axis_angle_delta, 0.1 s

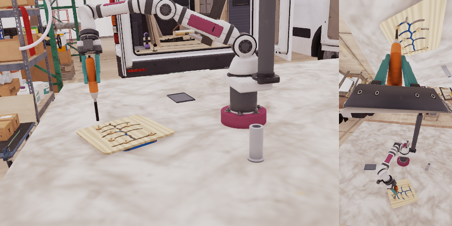R 544 -19 210, 3 41 -91, -100 6 -1, 31. Camera 439 1155 443, -13 -94 -31, -99 15 -6

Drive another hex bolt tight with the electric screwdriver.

position: 0.0 0.0 -0.1; gripper: 0.0
